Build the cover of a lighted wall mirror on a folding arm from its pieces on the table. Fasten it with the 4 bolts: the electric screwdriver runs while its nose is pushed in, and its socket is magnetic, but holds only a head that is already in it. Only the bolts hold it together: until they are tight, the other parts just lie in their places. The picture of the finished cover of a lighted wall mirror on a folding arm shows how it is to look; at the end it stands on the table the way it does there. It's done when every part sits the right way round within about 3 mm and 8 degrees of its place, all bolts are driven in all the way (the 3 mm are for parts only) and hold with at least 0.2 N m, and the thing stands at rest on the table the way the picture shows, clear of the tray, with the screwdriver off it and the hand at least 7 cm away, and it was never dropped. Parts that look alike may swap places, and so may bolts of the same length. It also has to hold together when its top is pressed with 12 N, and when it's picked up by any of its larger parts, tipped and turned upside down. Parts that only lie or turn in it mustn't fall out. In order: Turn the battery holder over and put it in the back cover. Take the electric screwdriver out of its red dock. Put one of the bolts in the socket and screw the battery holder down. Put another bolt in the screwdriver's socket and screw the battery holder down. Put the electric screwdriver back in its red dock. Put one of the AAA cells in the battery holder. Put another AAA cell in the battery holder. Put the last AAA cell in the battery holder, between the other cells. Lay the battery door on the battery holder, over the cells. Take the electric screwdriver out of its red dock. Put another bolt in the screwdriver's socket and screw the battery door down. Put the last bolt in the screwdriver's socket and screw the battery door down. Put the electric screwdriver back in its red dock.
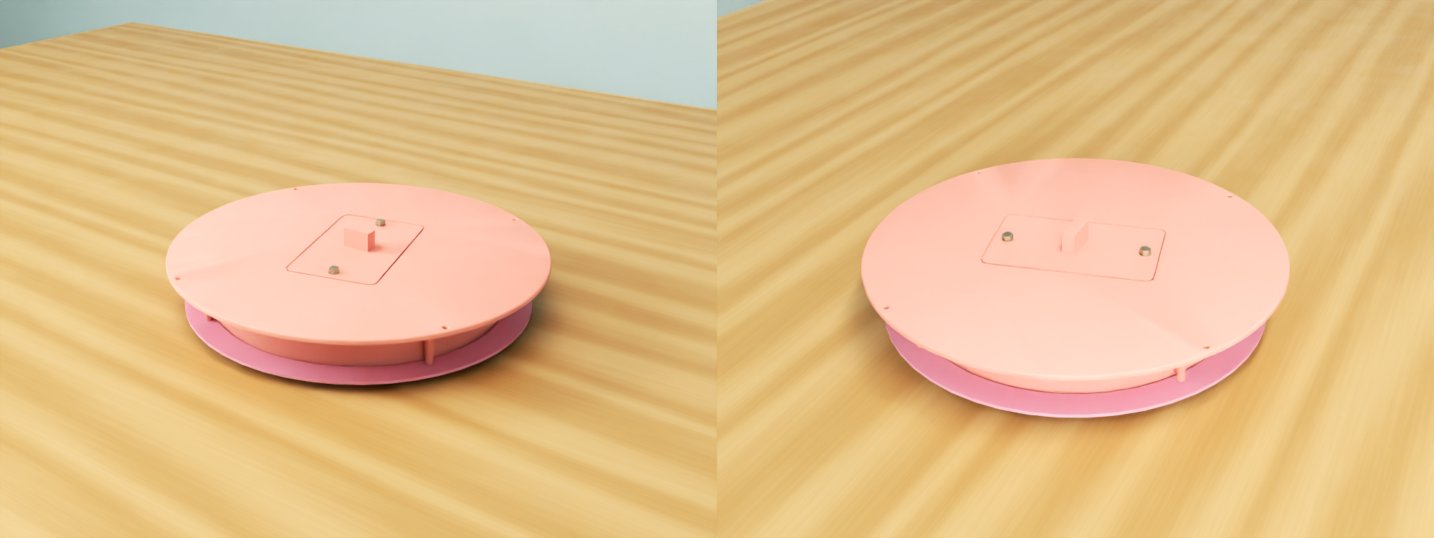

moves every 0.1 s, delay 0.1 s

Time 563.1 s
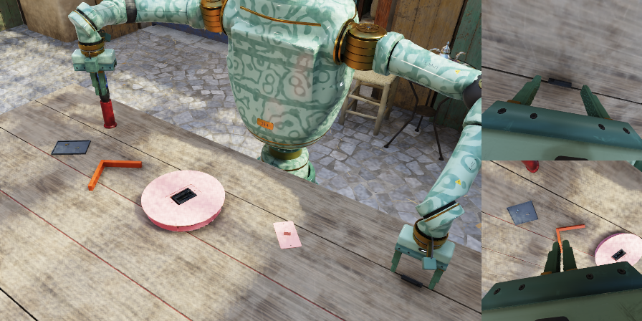C536 R396651531500600500600500505007e406609602 L603704408500600500416500554078e636609458

L502503497499501500460
L501502498500501499460
L500500500500500499464
L500499501500500500500
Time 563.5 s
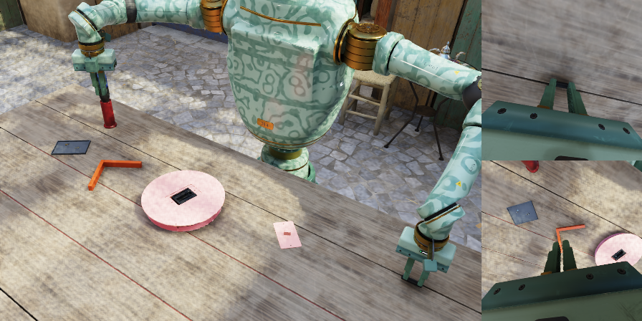C536 R397651531500600500600500505007e406609602 L603705407501600500416501555007e635609457

hold
hold
L500500500
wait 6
L500501500
L500503500
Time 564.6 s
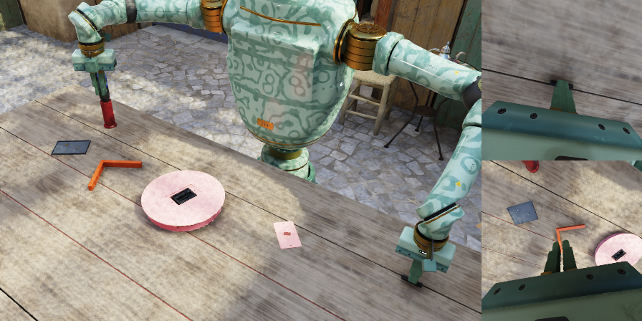C536 R396651531500600500600500505007e406609602 L603705407501600500416501555000e635609457

L500504500
L500504501
L501504501
L501503500
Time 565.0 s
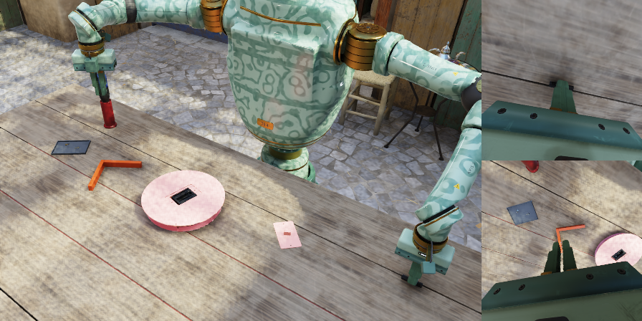C536 R396651531500600500600500505007e406609602 L603707407501600500416501555000e634610457

L500500500
hold
hold
hold
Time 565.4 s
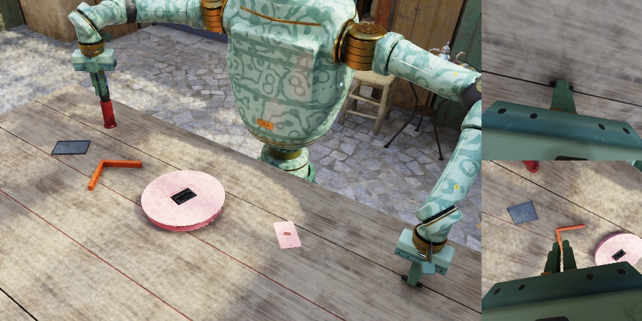C536 R397651531500600500600500505007e406609602 L603707407501600500416501555000e634610457

hold
hold
hold
hold
